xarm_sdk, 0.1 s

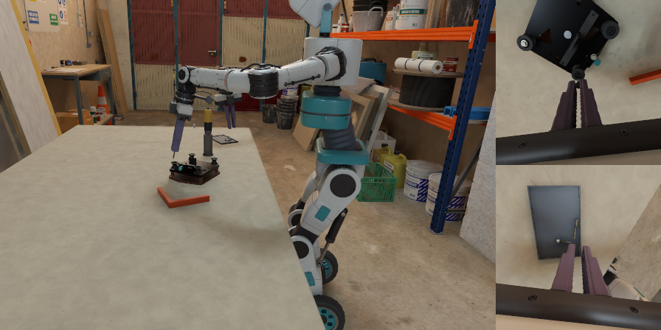R 476 -227 79, -13 -8 -99, -84 -52 16, 13. L 569 343 118, 20 4 -98, -43 90 -5, 7. Base. Camera 131 1553 491, 13 -94 -32, -99 -15 4
right.set_servo_cartesian([475.6, -226.9, 79.2, 170.9, -0.1, -58.2])
right.set_gripper_position(85)
left.set_servo_cartesian([568.6, 342.8, 118.0, -177.1, 11.6, -153.9])
left.set_gripper_position(47)
base.move(0.0, 0.0, 0.0)

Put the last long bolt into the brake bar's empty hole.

right.set_servo_cartesian([477.9, -229.1, 72.2, 170.9, -0.1, -58.2])
left.set_servo_cartesian([568.1, 342.0, 113.0, -176.4, 11.6, -153.8])
left.set_gripper_position(1)
